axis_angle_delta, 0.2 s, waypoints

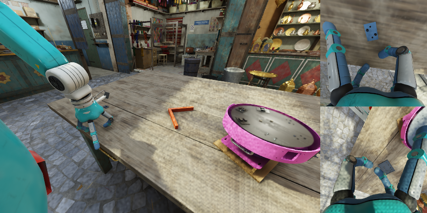R 375 -225 278, 0 -1 -100, 100 -9 0, 8, tips 0 -11 111, 96 0 109, 0 11 111, -96 0 108. L 243 441 13, 11 4 -99, 86 -50 8, 32, tips 0 22 111, 92 0 112, 0 -23 111, -95 0 110. Base. Head 38 32. Camera 146 56 314, 66 53 -53, 62 -78 0

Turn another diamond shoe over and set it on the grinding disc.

right position: 0.0 0.0 0.0; gripper: 0.7; thumb: 0.0 0.0 0.0; index: 0.1 0.0 0.0; middle: 0.0 0.0 0.0; ring: 0.0 0.0 0.0
left position: 2.5 0.8 -0.1; rotation: 0.02 0.23 -0.97 16.8; gripper: 2.5; thumb: 0.0 -0.3 -0.1; index: 0.1 0.0 -0.1; middle: 0.0 0.5 -0.2; ring: 0.2 0.0 0.1
base: 0.0 0.0 0.0
